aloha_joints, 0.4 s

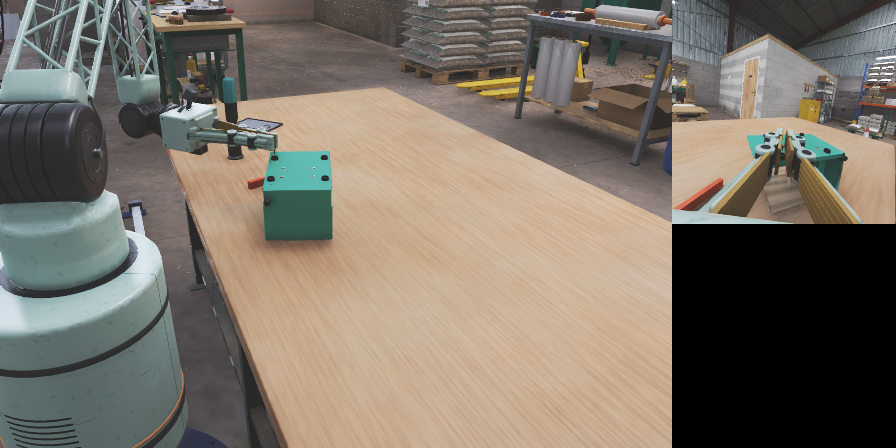R joints -8 52 133 -62 86 4, 458 -240 162, -34 -94 -4, -94 34 -1, 5. Torso joints 15. Base. Camera -652 -447 538, 89 4 -46, 5 -100 0
[-0.144, 0.907, 2.313, -1.088, 1.493, 0.071, 0.03, 0.015, 0.000, 0.000, 0.000]

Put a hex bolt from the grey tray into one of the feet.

[-0.141, 0.928, 2.303, -1.081, 1.492, 0.072, 0.03, 0.015, 0.000, 0.000, 0.000]
